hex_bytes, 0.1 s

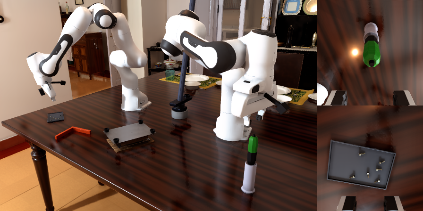R -662 498 1518, 21 97 11, 54 -2 -84, 30. L 309 353 804, 0 100 0, -80 0 -59, 50. Camera 632, -1 35 94, 100 2 0

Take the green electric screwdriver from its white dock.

80F7C48027F5803845A08800800800800800800608
